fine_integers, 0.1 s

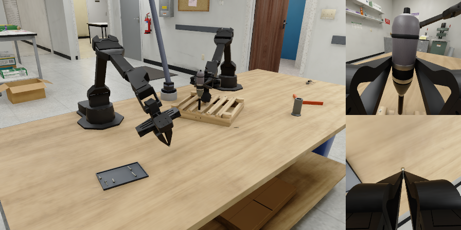R 569 -461 83, 16 32 -93, 28 89 36, 2. L 359 -102 180, 47 -88 6, -88 -47 0, 35. Camera 1199 -960 512, -71 59 -37, 64 77 0
56919,-46060,8335,4706,29438,5300,168,35869,-10227,18034,15056,-9045,16020,3495

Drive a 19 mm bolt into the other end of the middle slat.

56992,-41795,9592,5561,28921,6862,0,35871,-10229,17999,15054,-9033,16017,2495
